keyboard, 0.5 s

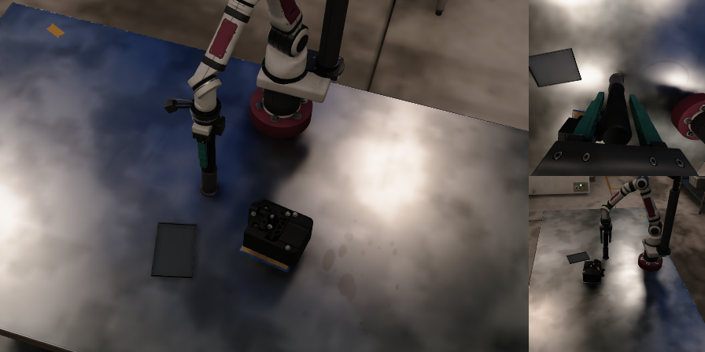R -61 1428 1134, 2 100 0, 29 0 96, 46. Camera 1568, 4 80 60, 100 -5 0

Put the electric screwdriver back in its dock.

> a1 r27
